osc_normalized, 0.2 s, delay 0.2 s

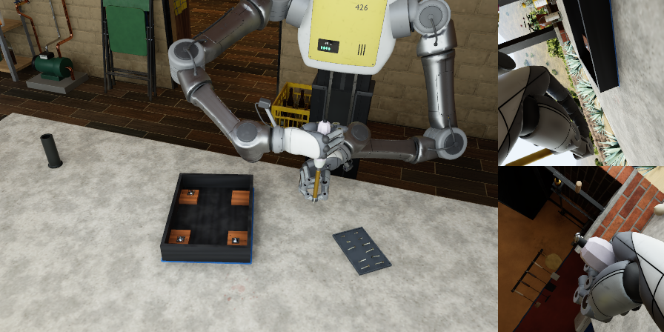R 555 70 339, -75 66 3, 66 75 3, 0, tips 23 65 114, 22 44 70, 6 43 70, -11 39 65. L 591 26 128, 92 20 -34, -21 98 -1, 0, tips 19 -47 122, 21 -54 123, 7 -48 71, -11 -45 63. Base. Camera 1455 126 863, -77 -25 -59, -32 95 0

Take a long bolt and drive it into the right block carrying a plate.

[0.010, -0.142, -0.031, 0.002, -0.001, -0.102, 1.00, 0.000, 0.000, 0.000, 0.000, 0.000, 0.000, 0.000, 0.000, 0.000, 0.000, 0.000, 0.000, -0.045, 0.154, 0.017, -0.091, 0.361, 0.041, 1.00, -0.007, 0.052, 0.019, -0.008, -0.050, 0.025, 0.001, 0.015, 0.026, 0.000, 0.003, 0.032, 0.000, 0.000, 0.000]
